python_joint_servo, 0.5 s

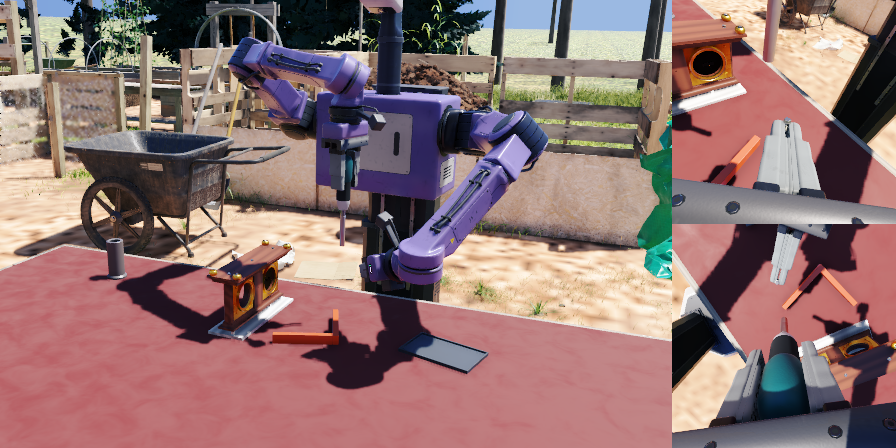R joints 123 3 75 81 94 102 -40, 449 75 306, 0 0 -100, 98 -18 0, 35. L joints 102 33 40 73 33 -102 84, 466 141 133, -56 -73 -40, -80 60 0, 2. Torso joints 720. Base. Camera 1642 650 593, -86 -43 -27, -45 89 2
right.servo_j([2.155, 0.057, 1.306, 1.406, 1.636, 1.778, -0.702])
right.gripper.move(0.035)
left.servo_j([1.777, 0.583, 0.697, 1.270, 0.581, -1.786, 1.467])
left.gripper.move(0.002)
torso.move(0.720)
base.move(0.000, 0.000, 0.000)

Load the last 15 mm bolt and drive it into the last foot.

right.servo_j([2.157, 0.057, 1.307, 1.408, 1.636, 1.780, -0.701])
right.gripper.move(0.025)
left.servo_j([1.624, 0.582, 0.803, 1.283, 0.791, -1.783, 1.444])
left.gripper.move(0.004)
